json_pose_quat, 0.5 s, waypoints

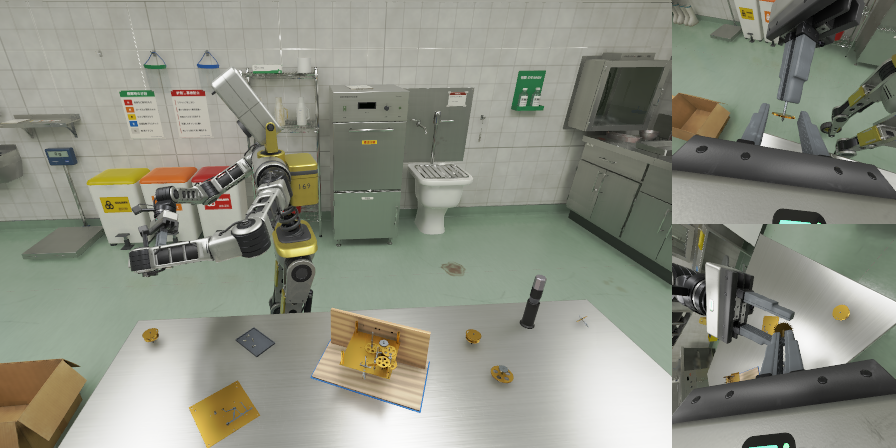R 437 235 1069, 12 79 -60, 61 -54 -58, 5. L 441 265 1055, 8 -86 -51, -98 2 -18, 41. Base. Camera 145 1332 1650, -23 -87 -44, -97 26 0
{"right": {"position": [0.437, 0.235, 1.069], "rotation": [0.401, -0.855, -0.266, -0.192], "gripper": 0.005}, "left": {"position": [0.441, 0.265, 1.055], "rotation": [0.296, 0.577, -0.648, 0.399], "gripper": 0.041}, "base": [0.000, 0.000, 0.000]}

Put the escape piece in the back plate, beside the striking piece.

{"right": {"position": [0.437, 0.235, 1.070], "gripper": 0.000}, "left": {"position": [0.439, 0.308, 1.080]}}
